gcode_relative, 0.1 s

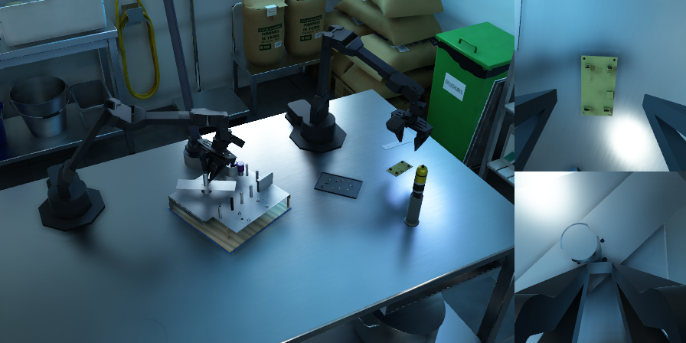R 228 -37 105, 14 -35 -93, -93 -36 0, 17. L 358 654 101, 0 1 -100, 97 22 0, 66. Camera 1635 -504 1308, -71 32 -63, 42 91 -1

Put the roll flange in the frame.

T1 G91 G1 X0.0 Y0.0 Z-1.7 A0.0 B0.0 C0.0 S12.3
